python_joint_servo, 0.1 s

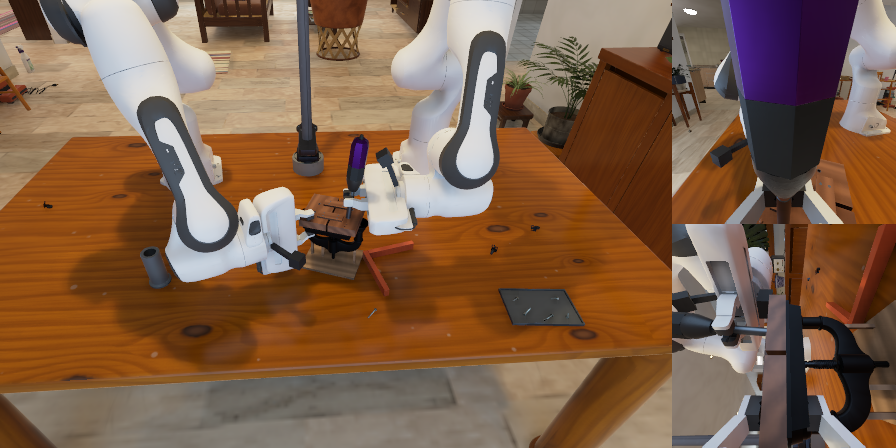R joints 1 38 18 122 79 82 -67, 453 -3 133, -40 92 0, 0 0 -100, 34. L joints -2 16 12 143 95 83 22, 457 83 202, -5 -100 -2, -100 5 2, 11. Camera 1118 3 669, -78 6 -63, 7 100 1
right.servo_j([0.026, 0.659, 0.318, 2.138, 1.382, 1.437, -1.176])
right.gripper.move(0.034)
left.servo_j([-0.028, 0.286, 0.213, 2.487, 1.661, 1.457, 0.389])
left.gripper.move(0.011)

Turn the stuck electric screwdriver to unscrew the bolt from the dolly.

right.servo_j([0.026, 0.658, 0.318, 2.139, 1.382, 1.435, -1.178])
right.gripper.move(0.000)
left.servo_j([-0.021, 0.216, 0.232, 2.587, 1.850, 1.394, 0.350])
left.gripper.move(0.000)
